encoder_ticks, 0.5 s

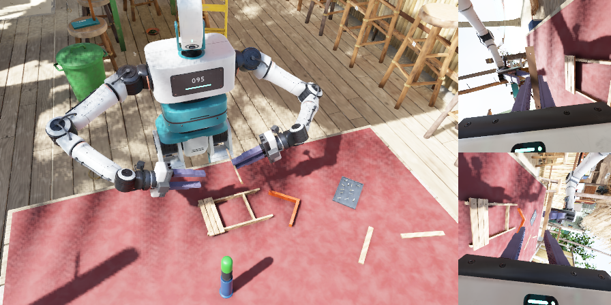R joints 71 61 -85 101 151 -50 4, 445 -87 224, -1 94 -34, 0 34 94, 46. L joints 38 55 -44 109 125 -56 24, 413 64 222, -1 -94 -33, 0 33 -94, 17. Torso joints 354. Base. Camera 1228 -256 1186, -65 23 -72, 32 95 1
2853,2745,1085,3192,3765,1479,2095,46,2476,2673,1544,3284,3468,1407,2317,17,354,0,0,2048

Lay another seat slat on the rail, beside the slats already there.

2616,2615,1298,3090,3873,1454,1946,49,2378,2533,1584,3208,3584,1452,2146,0,355,0,0,2048
